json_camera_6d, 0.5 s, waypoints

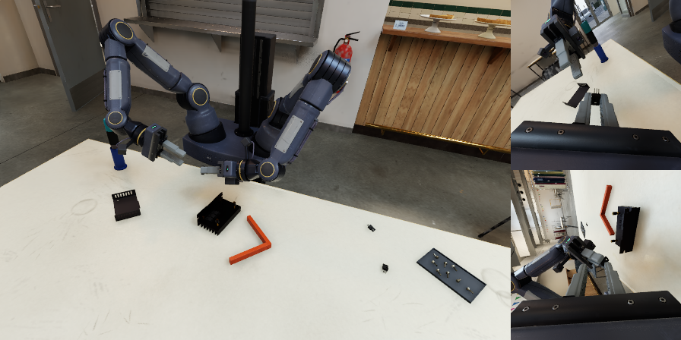R -238 -39 882, 86 50 -3, -38 69 62, 28. L -158 2 902, -92 1 38, 38 8 92, 13. Base. Camera 1420, 6 -82 -57
{"right": {"position": [-0.238, -0.039, 0.882], "rotation": [-0.331, 0.525, -0.784, -0.377, 0.688, 0.620], "gripper": 0.028}, "left": {"position": [-0.158, 0.002, 0.902], "rotation": [0.026, -0.996, 0.081, 0.383, 0.085, 0.920], "gripper": 0.013}, "base": [0.000, 0.000, 0.000]}

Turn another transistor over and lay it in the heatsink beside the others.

{"right": {"position": [-0.238, -0.039, 0.882], "rotation": [-0.324, 0.525, -0.787, -0.378, 0.691, 0.617], "gripper": 0.028}, "left": {"position": [-0.180, -0.003, 0.885], "rotation": [0.085, -0.876, -0.475, 0.317, -0.428, 0.846], "gripper": 0.009}, "base": [0.000, 0.000, 0.000]}
